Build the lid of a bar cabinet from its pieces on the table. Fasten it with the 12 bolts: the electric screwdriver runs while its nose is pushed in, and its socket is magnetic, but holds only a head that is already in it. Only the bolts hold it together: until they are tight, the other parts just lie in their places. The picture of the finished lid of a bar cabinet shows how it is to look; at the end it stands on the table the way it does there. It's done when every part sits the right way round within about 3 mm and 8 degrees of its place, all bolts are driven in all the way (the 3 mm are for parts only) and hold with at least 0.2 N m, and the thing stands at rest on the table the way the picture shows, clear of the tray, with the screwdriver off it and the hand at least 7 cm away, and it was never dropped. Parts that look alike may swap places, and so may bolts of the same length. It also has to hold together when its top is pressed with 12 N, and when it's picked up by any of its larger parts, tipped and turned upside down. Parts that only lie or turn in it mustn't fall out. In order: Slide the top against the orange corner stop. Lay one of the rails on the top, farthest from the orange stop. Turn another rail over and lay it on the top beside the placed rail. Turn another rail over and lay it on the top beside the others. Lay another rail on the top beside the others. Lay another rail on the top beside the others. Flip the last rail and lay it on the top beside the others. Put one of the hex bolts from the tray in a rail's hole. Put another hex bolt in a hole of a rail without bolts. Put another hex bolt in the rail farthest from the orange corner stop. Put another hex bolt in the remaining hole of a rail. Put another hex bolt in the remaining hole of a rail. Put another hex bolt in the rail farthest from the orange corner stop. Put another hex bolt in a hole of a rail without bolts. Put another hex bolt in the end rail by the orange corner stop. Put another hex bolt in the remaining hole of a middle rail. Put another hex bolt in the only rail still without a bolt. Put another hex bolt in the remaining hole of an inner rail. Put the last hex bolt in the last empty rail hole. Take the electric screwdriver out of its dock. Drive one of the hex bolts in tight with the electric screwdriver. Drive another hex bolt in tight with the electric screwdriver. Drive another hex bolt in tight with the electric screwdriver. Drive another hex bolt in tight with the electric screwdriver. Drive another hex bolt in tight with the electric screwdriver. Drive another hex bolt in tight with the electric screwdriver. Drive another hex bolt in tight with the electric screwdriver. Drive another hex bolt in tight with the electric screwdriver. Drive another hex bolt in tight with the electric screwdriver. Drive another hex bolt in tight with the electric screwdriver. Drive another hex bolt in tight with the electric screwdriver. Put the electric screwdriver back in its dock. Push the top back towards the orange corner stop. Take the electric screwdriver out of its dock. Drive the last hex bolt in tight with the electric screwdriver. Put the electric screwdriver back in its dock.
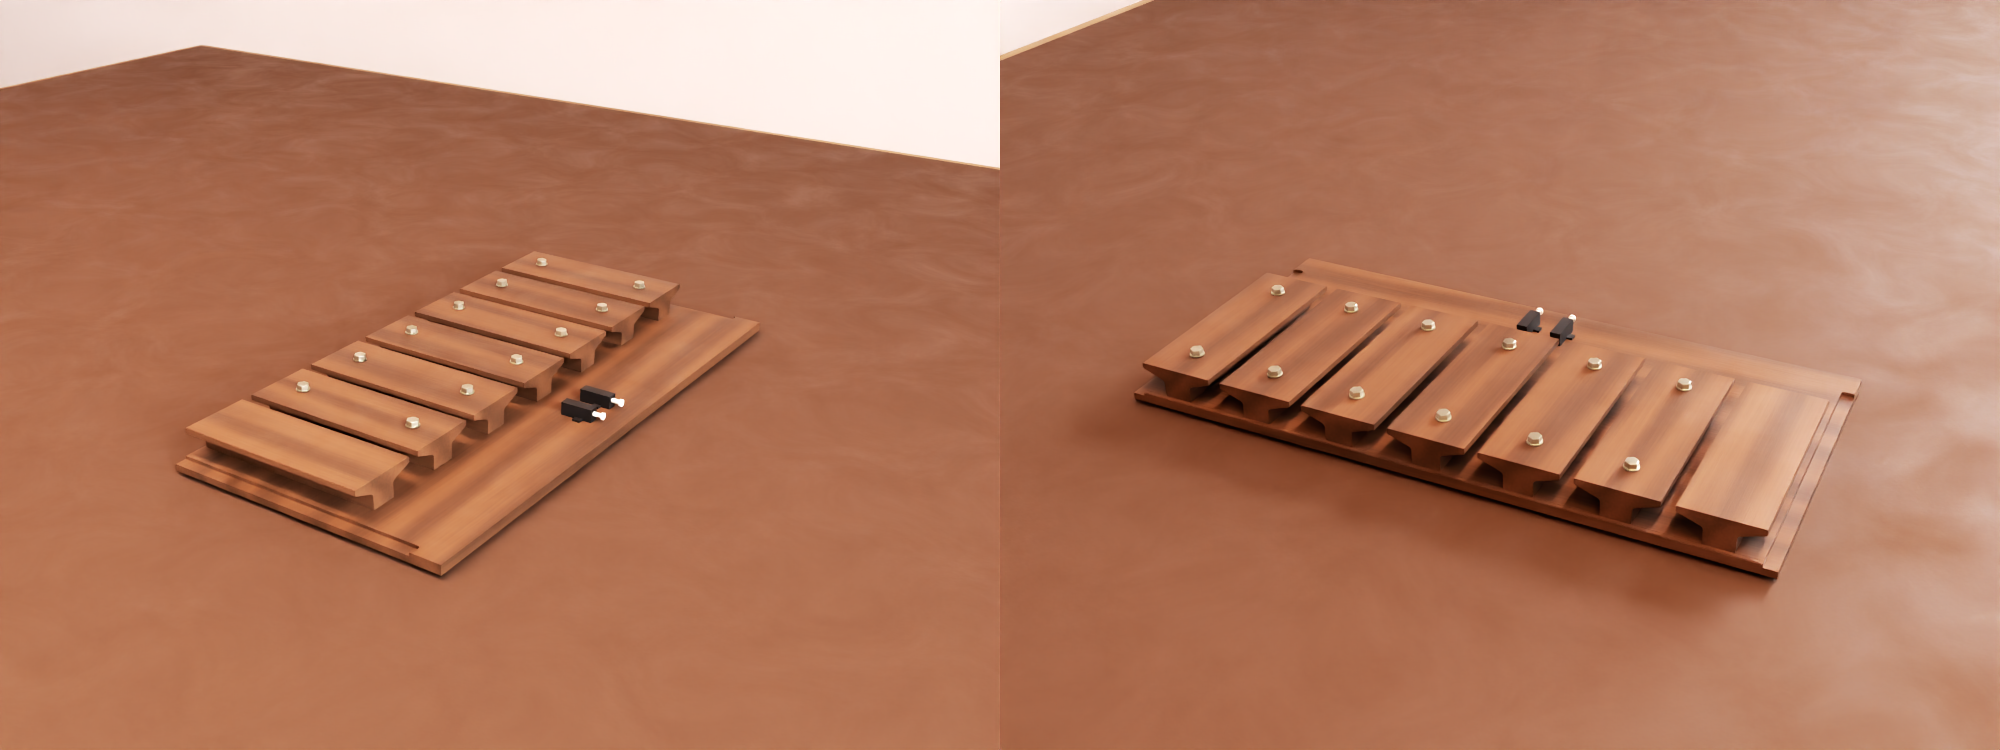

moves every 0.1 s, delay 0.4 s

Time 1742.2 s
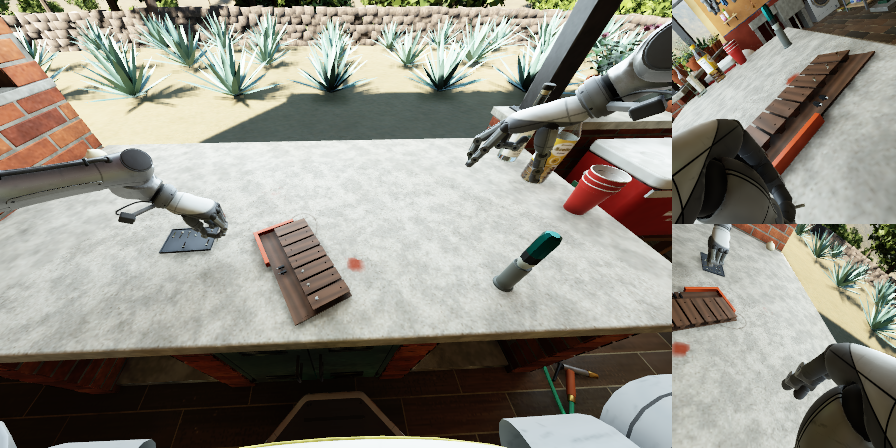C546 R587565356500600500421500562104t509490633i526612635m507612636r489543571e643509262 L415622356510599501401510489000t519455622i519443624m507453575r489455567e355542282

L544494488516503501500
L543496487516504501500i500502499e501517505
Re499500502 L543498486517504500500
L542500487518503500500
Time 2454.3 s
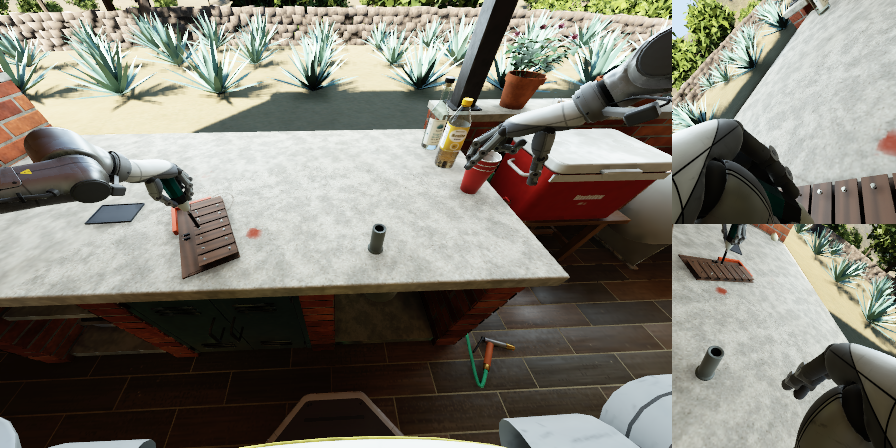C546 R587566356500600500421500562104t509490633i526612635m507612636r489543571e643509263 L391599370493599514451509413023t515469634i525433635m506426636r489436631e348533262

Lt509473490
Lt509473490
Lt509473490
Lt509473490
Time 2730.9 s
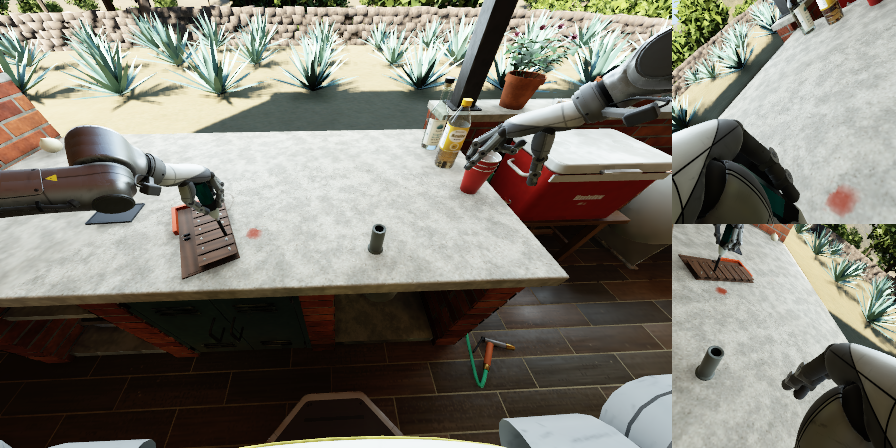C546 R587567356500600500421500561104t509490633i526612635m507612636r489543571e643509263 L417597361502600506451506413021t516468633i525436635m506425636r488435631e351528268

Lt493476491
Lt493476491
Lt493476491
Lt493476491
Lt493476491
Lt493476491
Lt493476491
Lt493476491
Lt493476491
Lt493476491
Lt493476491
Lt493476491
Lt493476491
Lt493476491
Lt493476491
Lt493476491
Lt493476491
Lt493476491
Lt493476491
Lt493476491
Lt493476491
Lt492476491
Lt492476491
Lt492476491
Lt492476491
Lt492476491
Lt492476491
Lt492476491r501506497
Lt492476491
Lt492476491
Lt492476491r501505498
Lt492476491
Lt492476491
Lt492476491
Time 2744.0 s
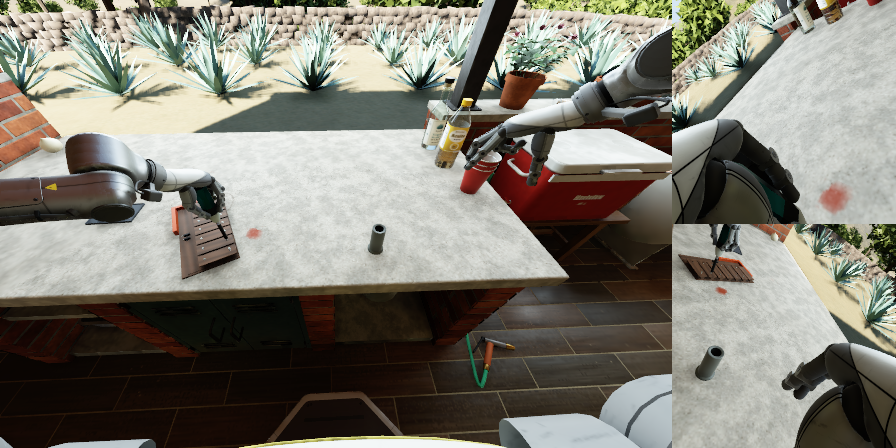C546 R587567356500600500421500562104t509490633i526612635m507612636r489543571e643510263 L418599359502600505452506413021t516468633i525436635m506425636r488435631e350529266

Lt490476491
Lt490476491i500503498
Lt490476491
Lt490476491i500503499
Lt490476491
Lt490476491
Lt490476491i499502499
Lt490476491
Lt490476491
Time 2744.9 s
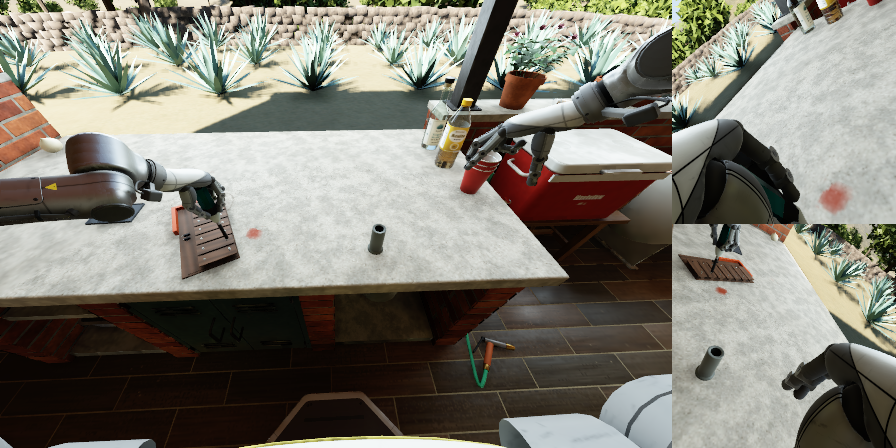C546 R587566356500600500421500562104t509490633i526612635m507612636r489543571e643510263 L418599359502600505452506413021t516468633i525436634m506425636r488435631e350529266

Lt490476491
Lt490476491
Lt490476491
Lt490476491
Lt490476491
Lt490476491
Lt490476491
Lt490476491
Lt490476491
Lt490476491
Lt490476491
Lt490476491
Lt490476491
Lt490476491
Lt490476491
Lt490476491
Lt490476491
Lt490476491
Lt490476491
Lt490476491
Lt490476491
Lt490476491
Lt490476491
Lt490476491
Lt490476491
Lt490476491
L499498499t490476491
Lt490476491
Lt490476491
Lt490476491
L500499499t490476491
L500500499t490476491
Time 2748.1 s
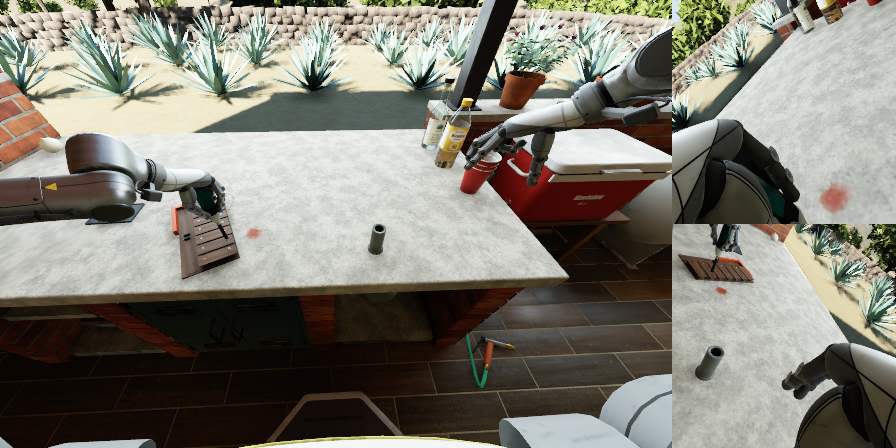C546 R587566356500600500421500562104t509490633i526612635m507612636r489543571e643510263 L418599359502600505452506413021t516468633i525436634m506425636r488435631e350529266

Lt490476491
L500501499t490476491
Lt490476491
L500501498t490476491
Lt490476491
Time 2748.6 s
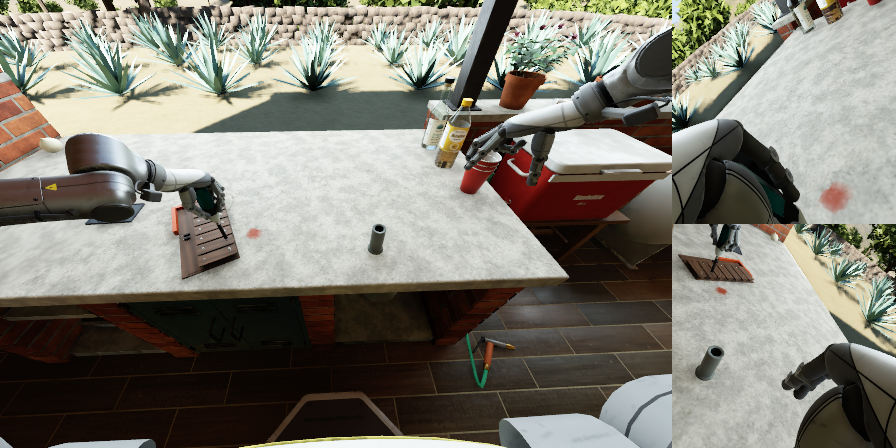C546 R587566356500600500421500562104t509490633i526612635m507612636r489543571e643510263 L417599359502600505452506413021t516468633i525436634m506425636r488435631e350529266

Lt490476491
Lt490476491
Lt490476491
Lt490476491
Lt490476491
Lt490476491
Lt490476491
Lt490476491
Lt490476491
Lt490476491
Lt490476491
Lt490476491
Lt490476491
Lt490476491
Lt490476491m500518493
Lt490476491
Lt490476491
Lt490476491
Lt490476491
Lt490476491
Lt490476491
Lt490476491
Lt490476491
Lt490476491
Lt490476491
Lt490476491
Lt490476491
Lt490476491
Lt490476491
Lt490476491
Lt490476492
Lt491476492
Lt491476491
Lt491476491
Lt491476491
Lt491476491
Lt491476491
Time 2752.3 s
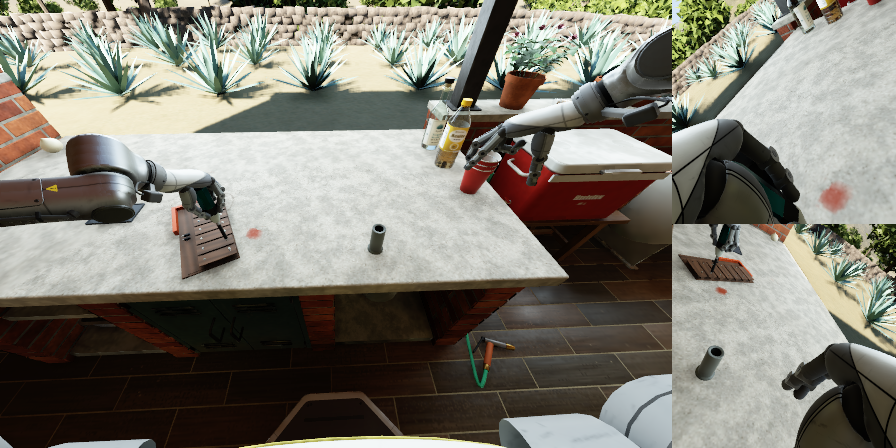C546 R587567356500600500421500562104t509490633i526612635m507612636r489543571e643510263 L417599359502600506452506413021t516468633i525436634m507426636r488435630e350529267

L500502499t491476491
L500503499t491476491
L500503499t491476492
L500503499t491476492
L499504499t491476492
Lt491476491
L499504498t491476491
Lt491476491
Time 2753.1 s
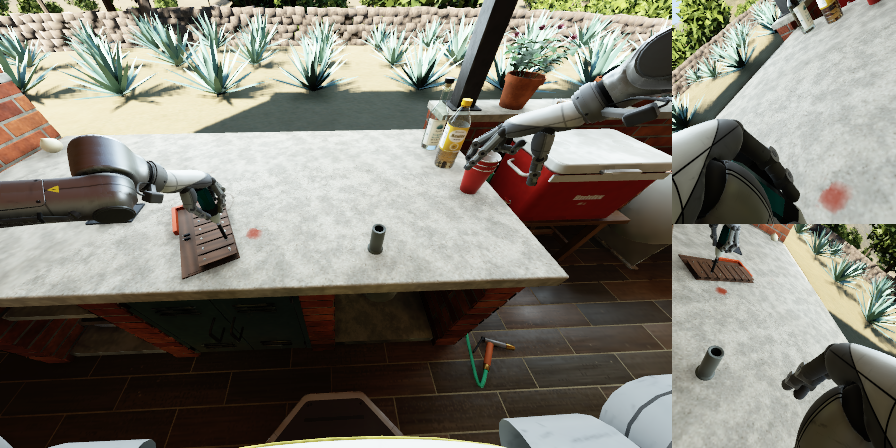C546 R587567356500600500421500562104t509490633i526612635m507612636r489543571e643510263 L418599359502600506452506413021t516468633i525436634m507425636r488435630e350529267

Lt491476492
L500503499t491476492
Lt491476491
Lt491476491
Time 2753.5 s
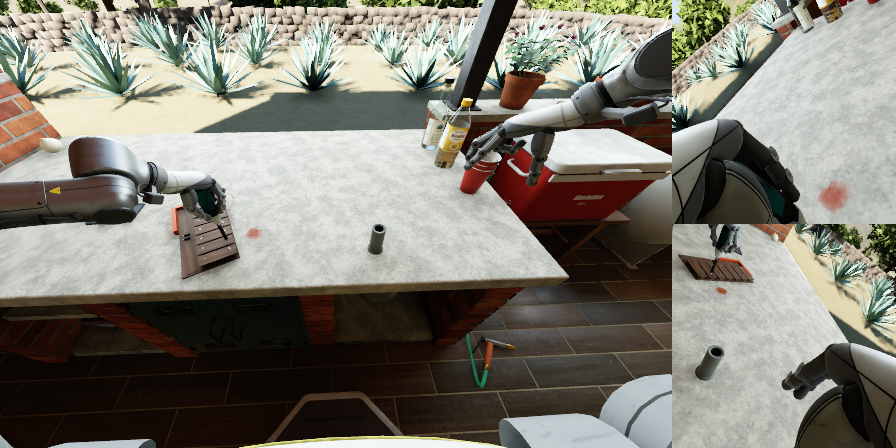C546 R587567356500600500421500562104t509490633i526612635m507612636r489543571e643510263 L417600359502600506452506413021t516468633i525436634m507426636r488435630e350530267

Lt491476491
Lt491476491
Lt491476491
Lt491476492
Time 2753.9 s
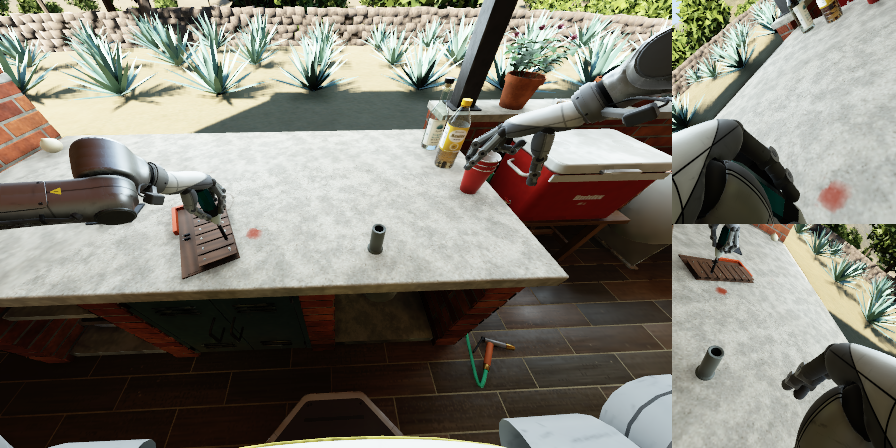C546 R587567356500600500421500562104t509490633i526612635m507612636r489543571e643509263 L418600359502600506452506413021t516468633i525436634m507426636r488435630e350530267

Lt491476492
Lt491476491
Lt491476491
Lt491476491
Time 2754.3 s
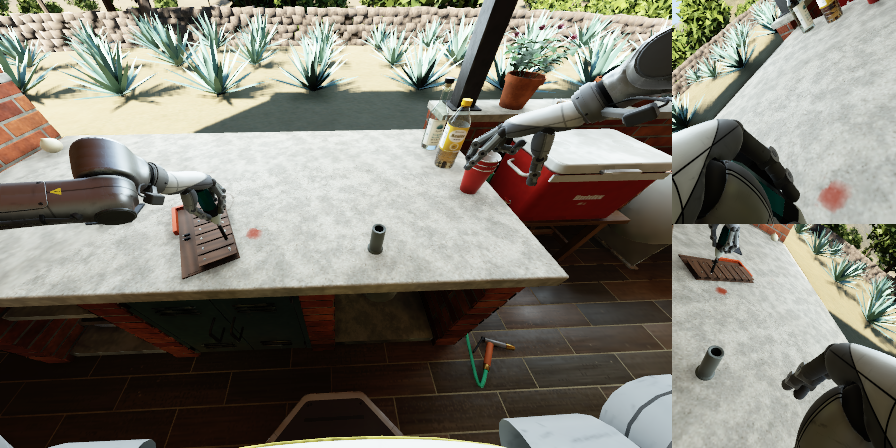C546 R587567356500600500421500562104t509490633i526612635m507612636r489543571e643510263 L418600359502600506452506413021t516468633i525436634m507425636r488435630e350530267

Lt491476491m499518492
Lt491476491
Lt491476492
Lt491476492
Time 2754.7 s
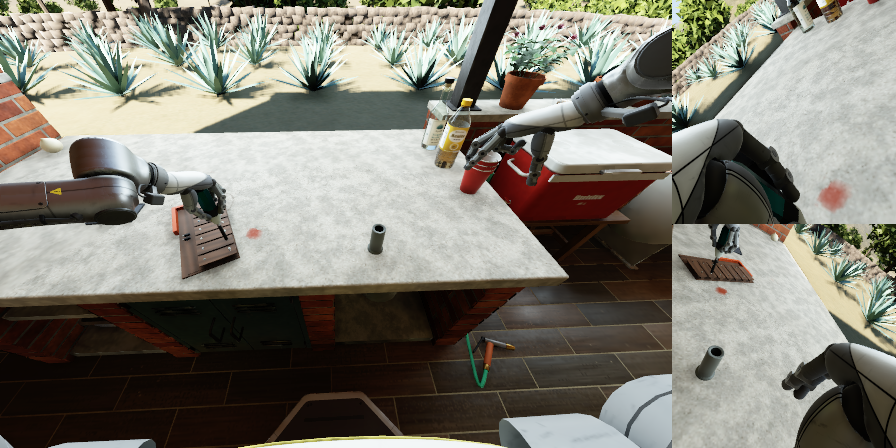C546 R587567356500600500421500562104t509490633i526612635m507612636r489543571e643510263 L418600359502600506452506413021t516468633i525436634m507426636r488435630e350530267

Lt491476491
Lt491476491
Lt491476491m499518493
Lt491476491
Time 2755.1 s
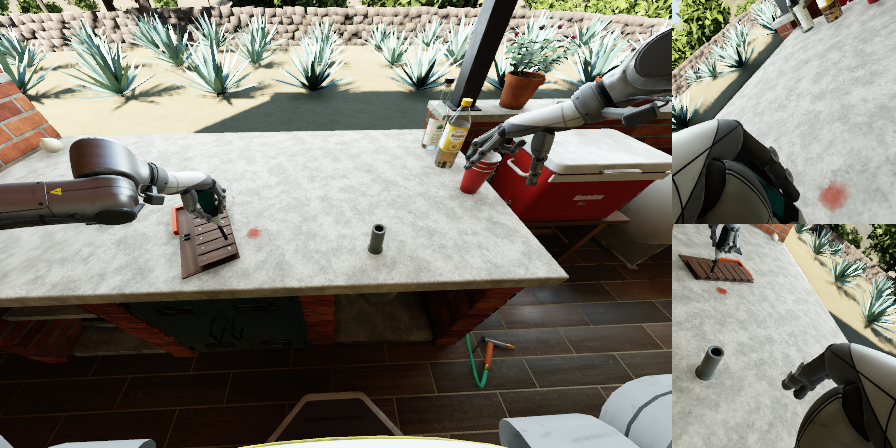C546 R587567356500600500421500562104t509490633i526612635m507612636r489543571e643510263 L418600359502600506452506413021t516468633i525436634m507426635r488435630e350530267

Lt491476491
Lt491476491
Lt491476492
Lt491476492
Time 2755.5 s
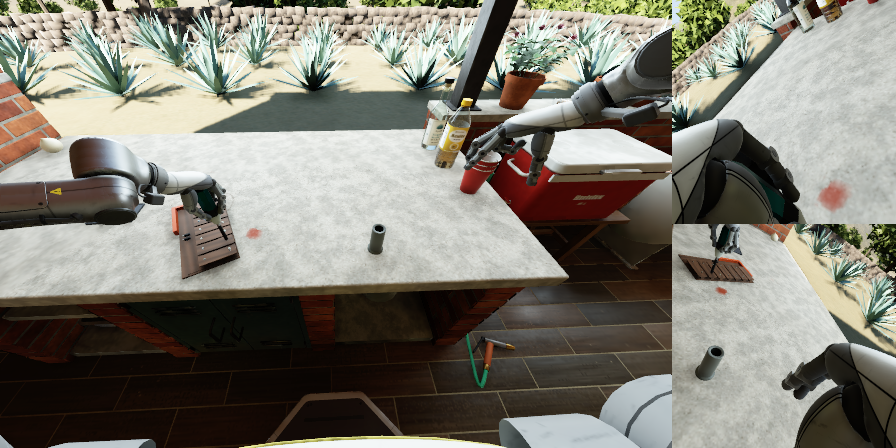C546 R587567356500600500421500562104t509490633i526612635m507612636r489543571e643510263 L418600359502600506452506413021t516468633i525436634m506426635r488435630e350530267

Lt491476491
Lt491476491
Lt491476491
Lt491476491
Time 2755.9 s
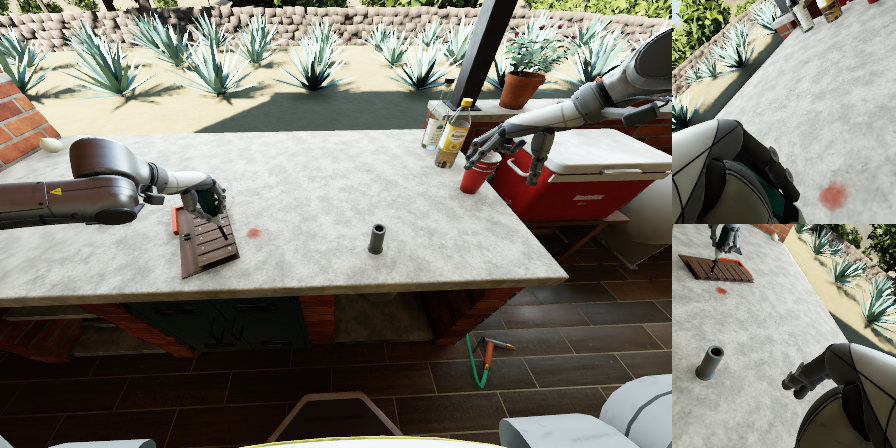C546 R587567356500600500421500562104t509490633i526612635m507612636r489543571e643510263 L418600359502600506452506413021t516468633i525436634m506426635r488435630e350530267

Lt491476491
Lt491476492
Lt491476492
Lt491476491
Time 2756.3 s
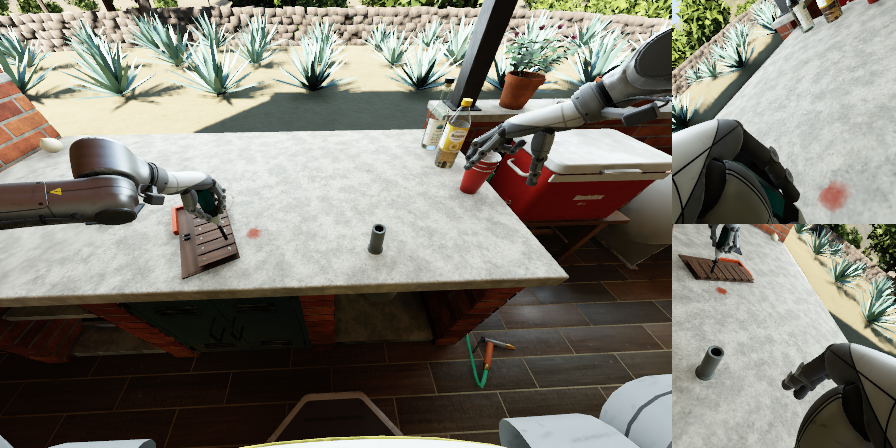C546 R587567356500600500421500562104t509490633i526612635m507612636r489543571e643510263 L418600359502600506452506413021t516468633i525436634m506426635r488435630e350530267

Lt491476491
Lt491476491
Lt491476491
Lt491476491
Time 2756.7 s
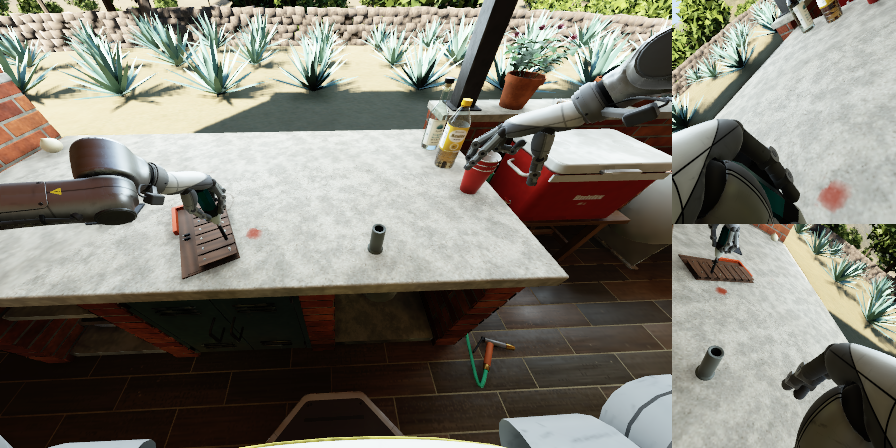C546 R587567356500600500421500562104t509490633i526612635m507612636r489543571e643510263 L418600359502600506452506413021t516468633i525436634m506426635r488435630e350530267

Lt491476492
Lt491476492
Lt491476491
Lt491476491
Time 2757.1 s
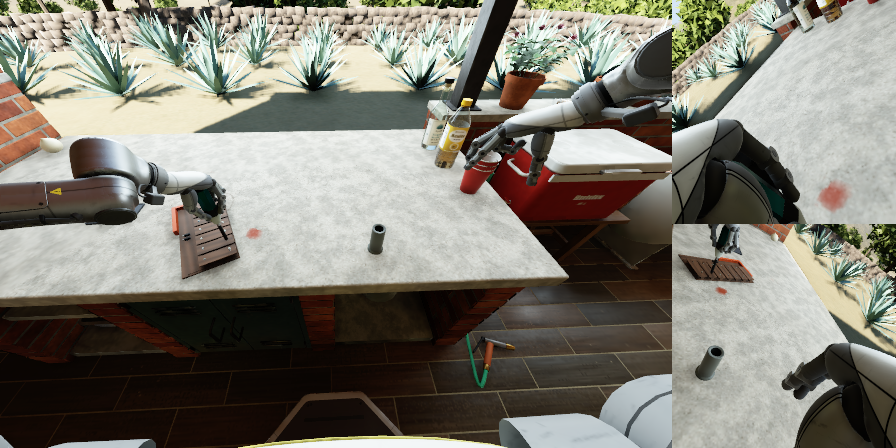C546 R587567356500600500421500562104t509490633i526612635m507612636r489543571e643510263 L418600359502600506452506413021t516468633i525436634m506426635r488435630e350530267

Lt491476491
Lt491476491
Lt491476491
Lt491476492
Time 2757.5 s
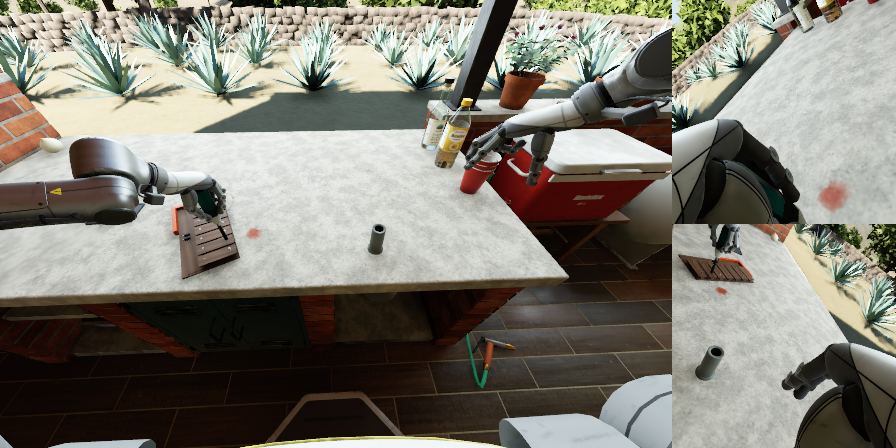C546 R587567356500600500421500562104t509490633i526612635m507612636r489543571e643510263 L418600359502600506452506413021t516468633i525436634m506426635r488435630e350530267

Lt491476492
L500503498t491476491
L500504498t491476491
L500504499t491475491
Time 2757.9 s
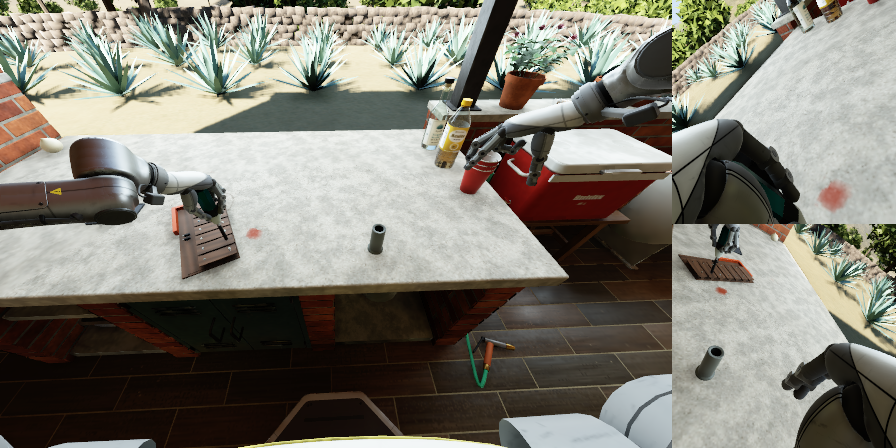C546 R587567356500600500421500562104t509490633i526612635m507612636r489543571e643510263 L418600359502600506452506413021t516468633i525436634m506426635r488435630e350530267

L499504499t491476491
Lt491476491
Lt491476491
Lt491476492
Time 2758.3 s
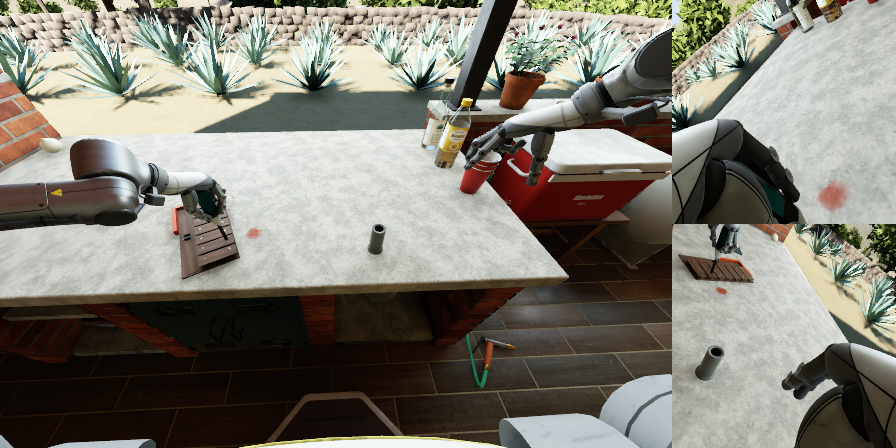C546 R587567356500600500421500562104t509490633i526612635m507612636r489543571e643510263 L418601359502600506452506413021t516468633i525436634m506426635r488435630e350530267

L500504498t491476492
Lt491476491
L500503499t491475491
Lt491475491
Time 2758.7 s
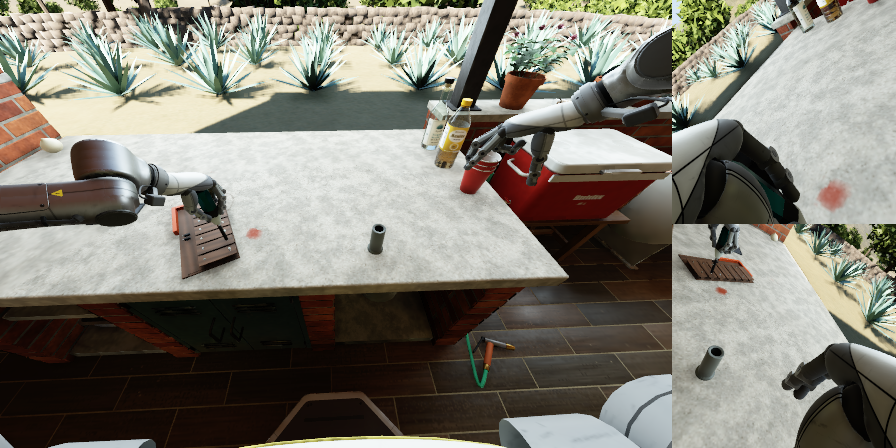C546 R587567356500600500421500562104t509490633i526612635m507612636r489543571e643510263 L417601359502600506452506413021t516468633i525436634m506426635r488435630e350530267

L499503499t491476491
Lt491476491
Lt491476491
Lt491476491
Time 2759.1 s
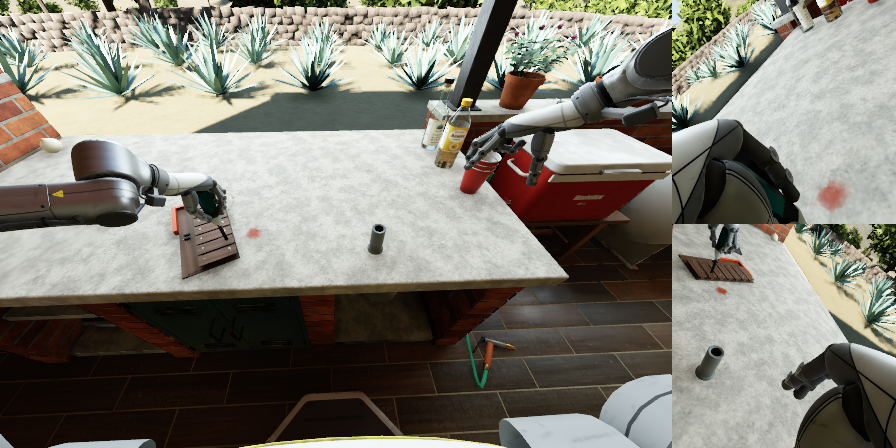C546 R587567356500600500421500562104t509490633i526612635m507612636r489543571e643510263 L418601359502600506452506413021t516468633i525436634m506426635r488435630e350530267

Lt491476492
L500503499t491476492
L500504499t491476491
Lt491475491
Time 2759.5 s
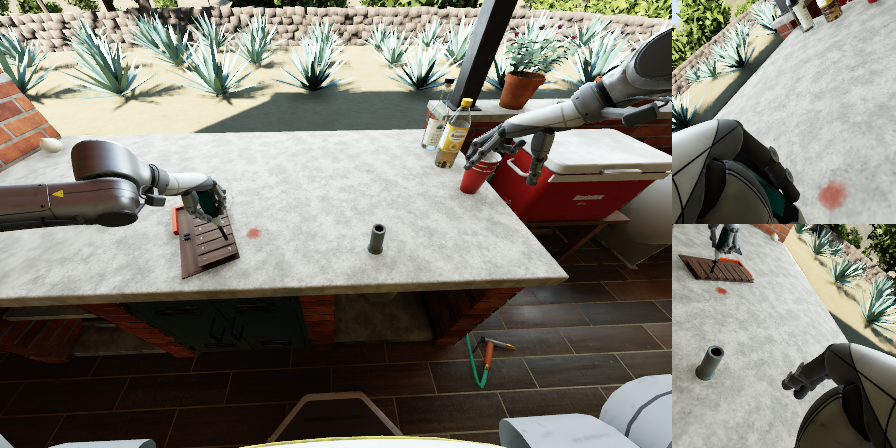C546 R587567356500600500421500561104t509490633i526612635m507612636r489543571e643509263 L418601359502600506452506413021t516468633i525436634m506426635r488435630e350530267

Lt491475491
Lt491476491
L499504498t491476491
Lt491476491
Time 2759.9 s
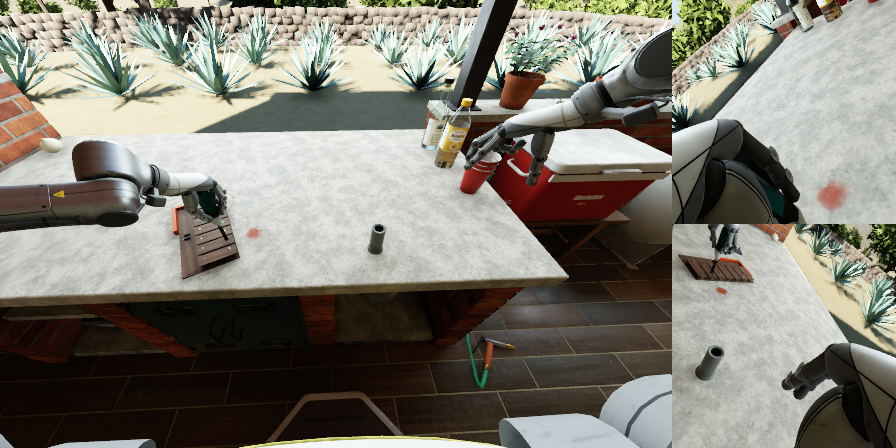C546 R587567356500600500421500561104t509490633i526612635m507612636r489543571e643510263 L418601359502600506452506413021t516468633i525436634m506426635r488435630e350531267

Lt491476492
Lt491476492
Lt491476491
L499504499t491475491
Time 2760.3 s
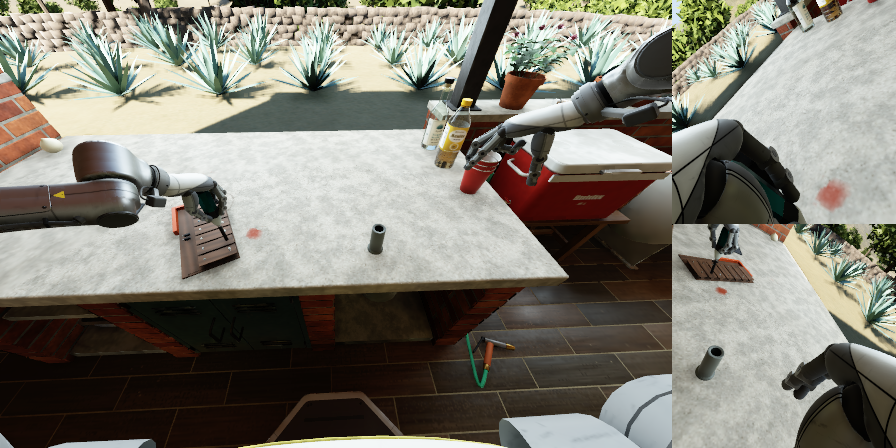C546 R587567356500600500421500562104t509490633i526612635m507612636r489543571e643510263 L418602359502600506452506413021t516468633i525436634m506426635r488435630e350531267

Lt491475491
Lt491476491
L500504498t491476491
Lt491476491
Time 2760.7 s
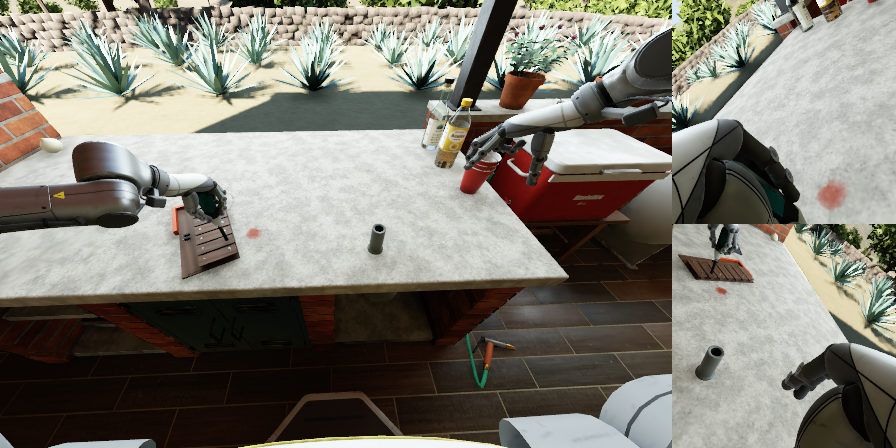C546 R587567356500600500421500562104t509490633i526612635m507612636r489543571e643509263 L418602359502600506452506413021t516468633i525436634m506426635r488435630e350531267

Lt491476491
L499504499t491476492
Lt491476492
L499505499t491476491
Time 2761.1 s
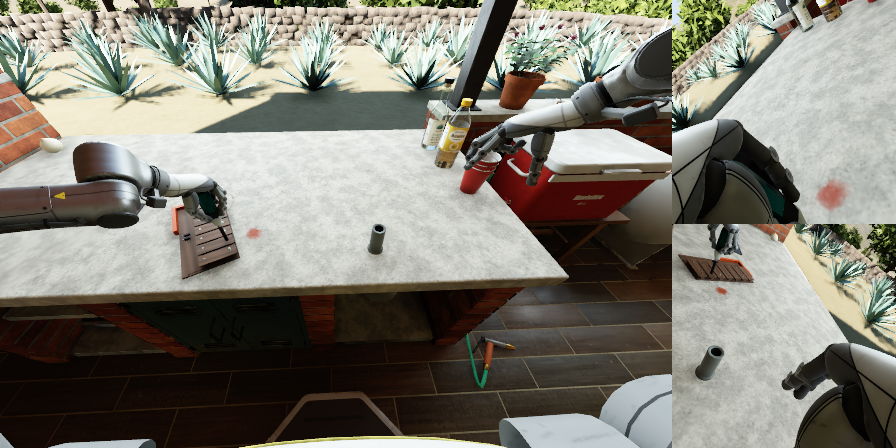C546 R587567356500600500421500562104t509490633i526612635m507612636r489543571e643510263 L418602359502600506452506413021t516468633i525436634m506426635r488435630e350531267

Lt491475491i499502500
Lt491475491
Lt491476492
L500504498t491476492i500504499
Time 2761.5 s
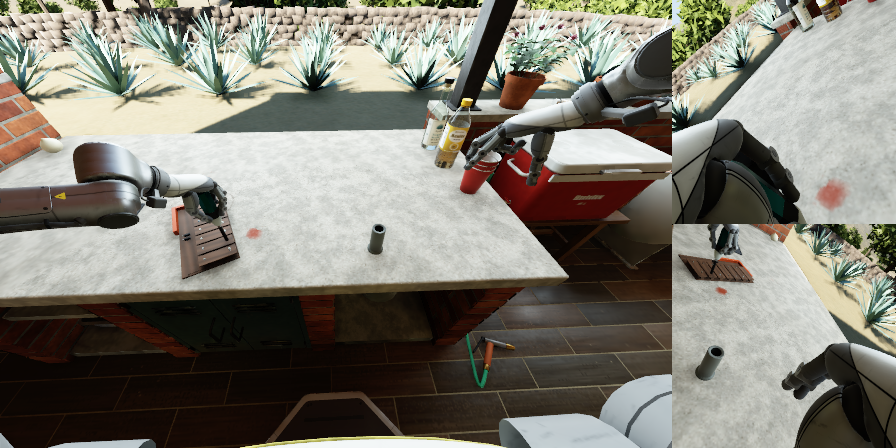C546 R587567356500600500421500562104t509490633i526612635m507612636r489543571e643510263 L418602359502600506452506413021t516468633i525436634m506426635r488435630e350531267

Lt491476492r502505498
Lt491476491i500502499
Lt491475491r501505498
Lt491475491r501504499
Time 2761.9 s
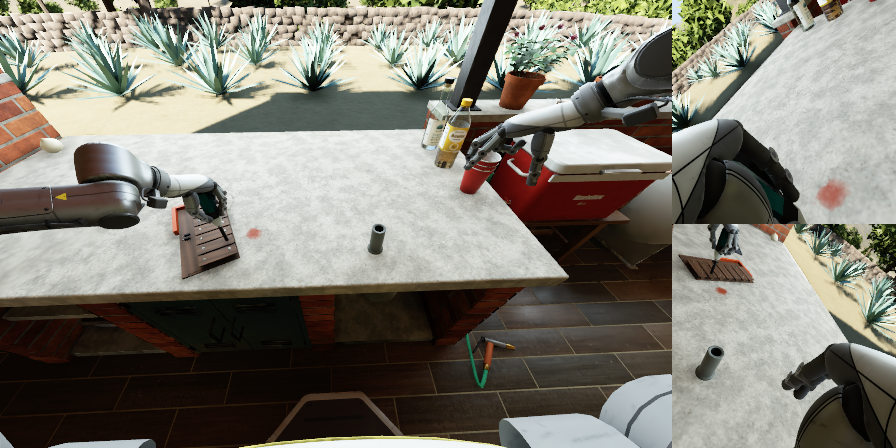C546 R587567356500600500421500562104t509490633i526612635m507612636r489543571e643510263 L418602360502600506452506412021t516468633i525436635m506426635r488435630e350531268

Lt491475491
Lt491475491
Lt491476491
Lt491476491
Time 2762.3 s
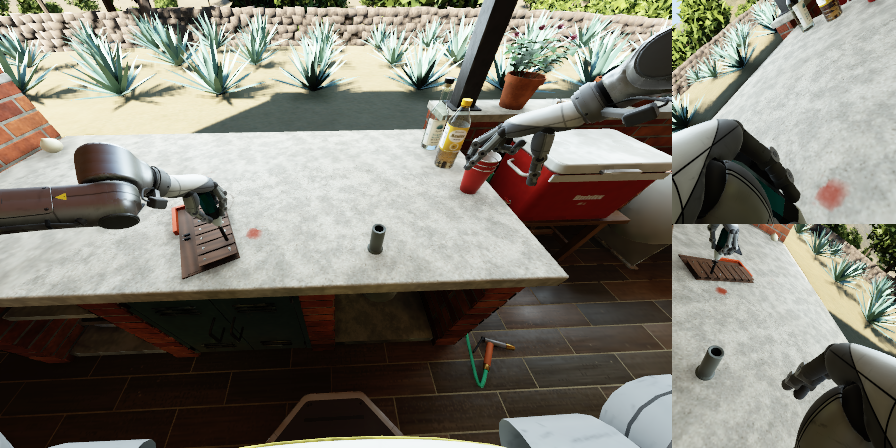C546 R587567356500600500421500562104t509490633i526612635m507612636r489543571e643510263 L418602359502600506452506413021t516468633i525436634m506426635r488435630e350531268

Lt491476491
Lt491476491
Lt491476491
Lt491476492
Lt491476492
Lt491476491
Lt491476491
L499502499t491476491
L499499499t491476491
L502499499499500502500t491476492
L507500499498500506500t491476492
L514501500497500510500t491476491r501505498e509499523
L519502502497500514500t491475491
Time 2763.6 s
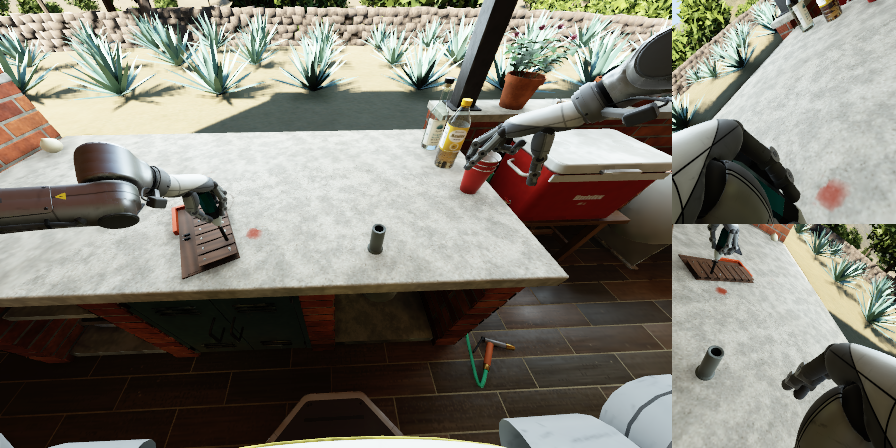C546 R587567356500600500421500562104t509490633i526612635m507612636r489543571e643509263 L418602359502600506452506413021t516468632i525436634m506425635r489435630e350531267

L521504503497500517500t491475491
L520506503497500518500t491475491r501504499
L518507502497500517500t492475491
L513506501497500513500t492475491
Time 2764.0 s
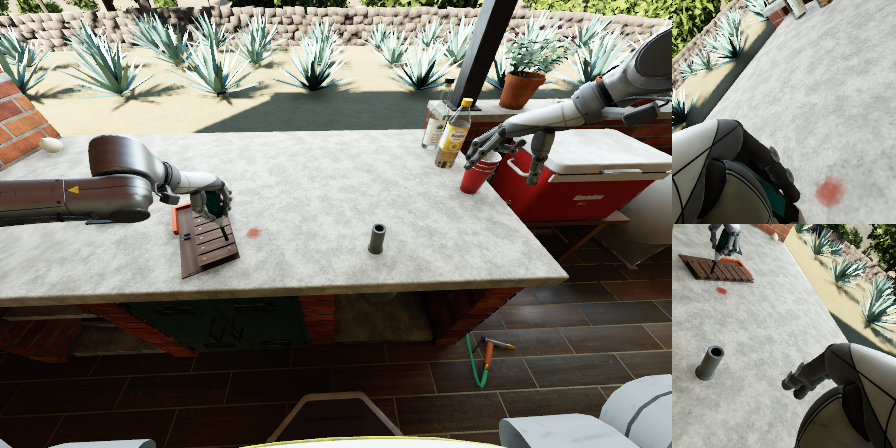C546 R587566356500600500421500562104t509490633i526612635m507612636r489543571e643509263 L420602360494600503452500412021t516469633i525436634m506426635r489435630e352530272

L507503500498500508500t492475491
L502499499t492475491
L497493496500500498500t492475491r501505498
L492484493502500492500t492475491
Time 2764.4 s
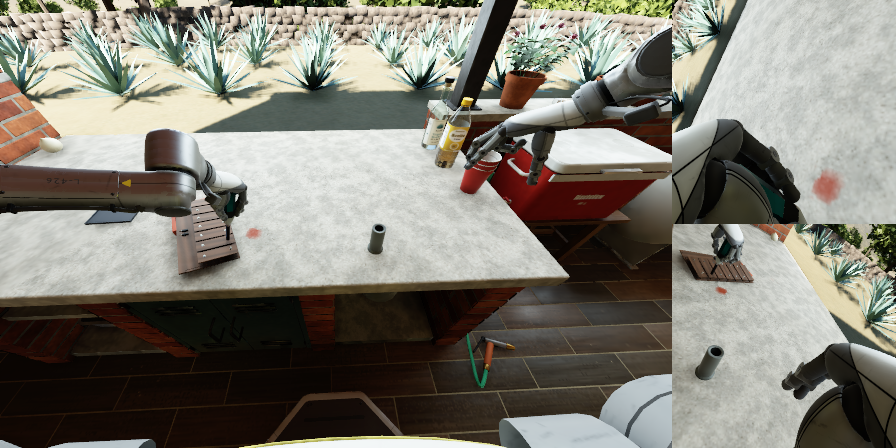C546 R587566356500600500421500562104t509490633i526612635m507612636r489543571e643509263 L427603361469595499454484413021t516468633i525436634m506426635r489434630e360531288

L490480490503500488500t492475491
L490482487502500486500t492475491i499501500
L491487486502501486500t492475491
L492492485502501487500t492475491
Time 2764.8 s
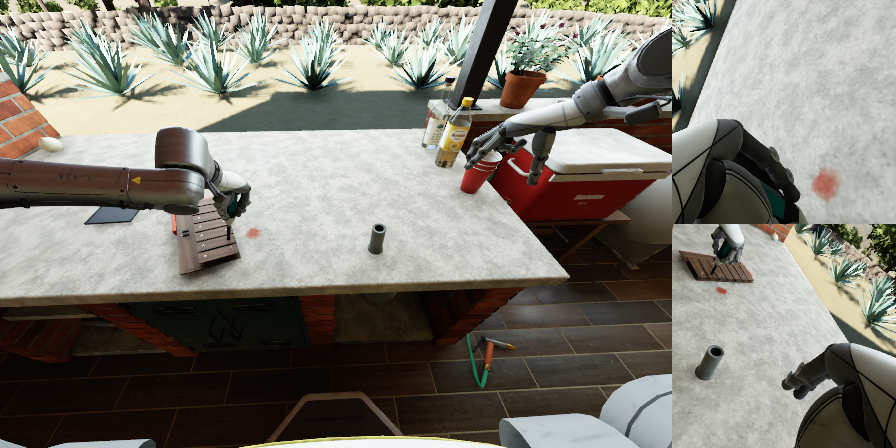C546 R587566356500600500421500562104t509490633i526612635m507612636r489543571e643509262 L429603361464593498455480413022t516469633i525436634m506426635r489434630e362531291

L491496487503500487500t492475491
L489498489502500486500t492475491i499502499
L490499492502500489500t492475491
L495499496t492475491
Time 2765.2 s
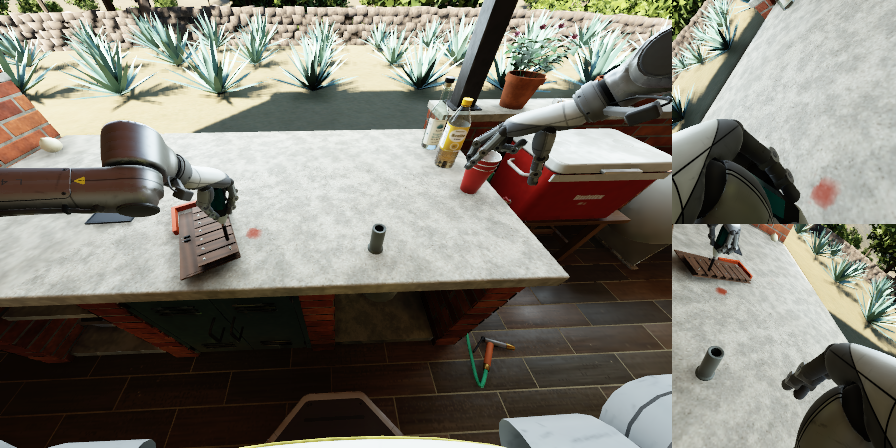C546 R587566356500600500421500561104t509490633i526612635m507612636r489543571e643510263 L425597355485599502451495413022t516469633i525436634m506426635r489434630e354528277

Lt492475491
Lt492475491
Lt492475491
Lt492475491
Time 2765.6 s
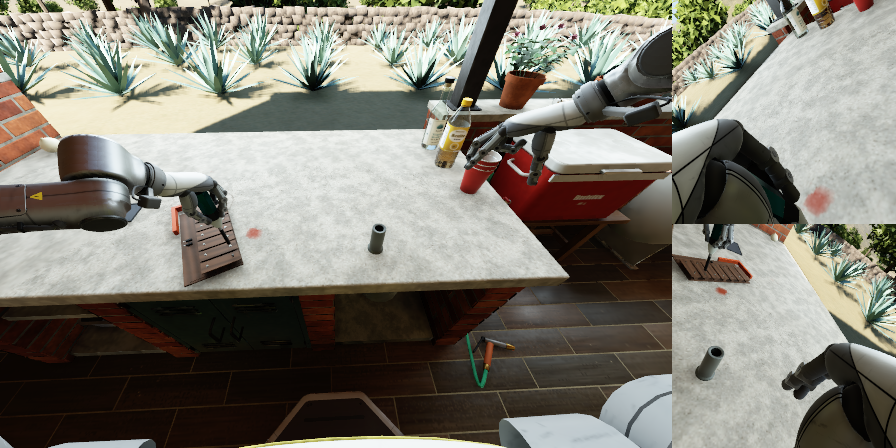C546 R587566356500600500421500561104t509490633i526612635m507612636r489543571e643509263 L422596352502600506451506413022t516469633i525436634m506426635r489434630e350528264

Lt492475491
Lt492475491
Lt492475491
Lt492475491
Lt492475491
Lt492475491
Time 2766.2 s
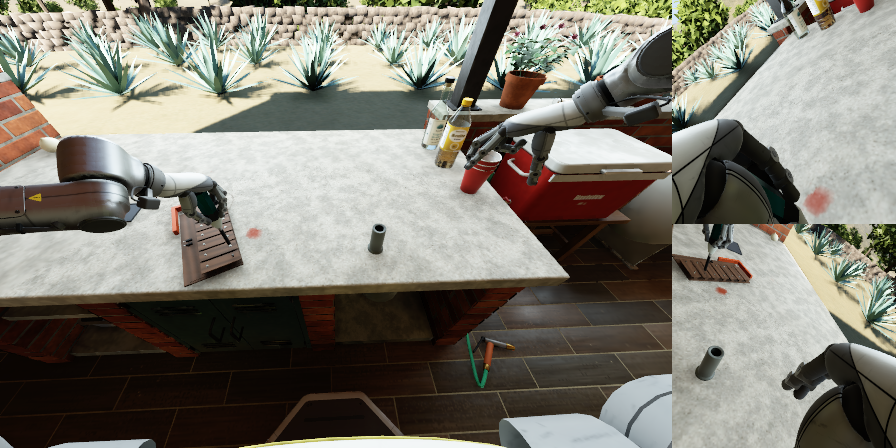C546 R587566356500600500421500562104t509490633i526612635m507612636r489543571e643509263 L422597352502600505451506413022t516469633i525436634m506426635r489434630e349528263

Lt492475491
Lt492475491
Lt492475491
Lt492475491
Lt492475491
Lt492475491r501504499
Lt492475491
Lt492475491
Lt492475491r501505498
Lt492475491
Lt492475491
Lt492475491
Lt492475491
Lt492475491
Lt492475491
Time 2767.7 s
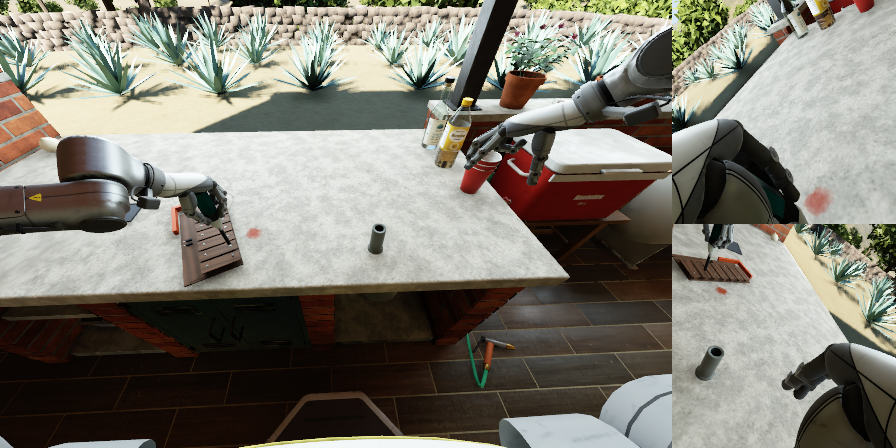C546 R587566356500600500421500562104t509490633i526612635m507612636r489543571e643509263 L422597352502600505451506413022t516468633i525436634m506426635r489434630e349528263

Lt492475491
Lt492475491
Lt492475491
Lt492475491
Lt492475491
Lt492475491
Lt492475491
Lt492475491
Lt492475491
Lt492475491
Lt492475491
Lt492475491
Lt492475491
Lt493475491
Lt493475491
Lt493475491
Lt493475491
Lt493475491
Lt493475491
Lt493475491
Lt493475491
Lt493475491
Lt493475491
Lt493475491
Lt493475491
Lt493475491
Lt493475491
Lt493475491
Lt493475491
Lt493475491
Lt493475491
Lt493475491
Lt493475491
Lt493475491
Lt493475491
Lt493475491
Lt493475491
Lt493475491
Lt493475491
Lt493475491
Lt493475491
Lt493475491
Lt493475491
Lt493475491
Lt493475491
Lt493475491
Lt493475491
Lt493475491
Lt493475491
Lt493475491
Lt493475491
Lt493475491
Lt493475491
Lt493475491
Lt493475491
Lt493475491
Lt493475491
Lt493475491
Lt493475491
Lt493475491
L502497499t493475491
L506494499t493475491
L512490499500501500500t493475491
L520486500500502500500t493475491e506495514
L529481500500503500500t493475491
L536475500500504500500t493475491
L541472500500505500500t493475491
L543471500500505500500t493475491
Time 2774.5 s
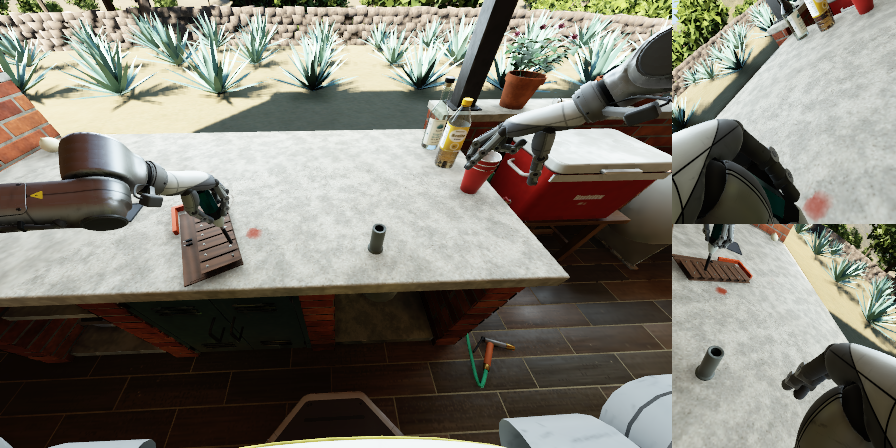C546 R587566356500600500421500562104t509490633i526612635m507612636r489543571e643509263 L425595352503600505451506413022t516468633i525436634m506426635r489434630e350528265

L544473500500505500500t493475491
L546475500501505500500t493475491e522490534
L547477500501505499500t493475491
L548479500500505499500t493475491
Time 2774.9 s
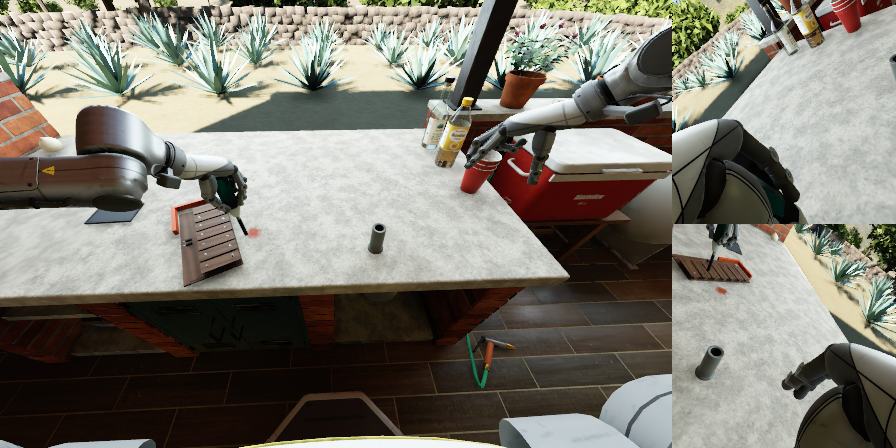C546 R587566356500600500421500562104t509490633i526612635m507612636r489543571e643509263 L437587352503600505447506416022t516468633i525436634m506426635r489434630e354525274

L549481500500505500500t494475491
L549484500501505500500t494475491
L550487500501506500500t494475491e535492534
L549491501501506499500t494475491
